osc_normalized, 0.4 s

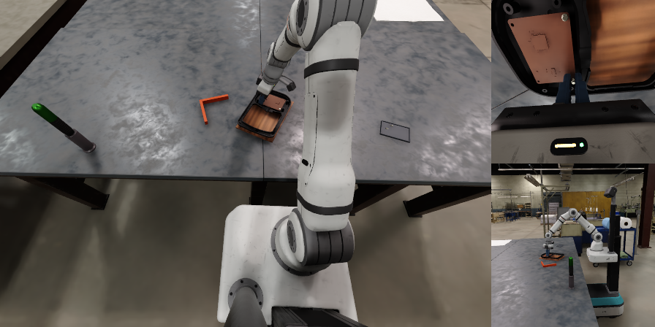R 640 107 38, 9 19 -98, -90 43 0, 6. Base. Camera -12 153 658, 48 2 -88, 4 -100 0

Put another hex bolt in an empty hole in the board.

[0.001, -0.007, -0.018, 0.000, 0.000, 0.000, 1.00, 0.000, 0.000, 0.000]
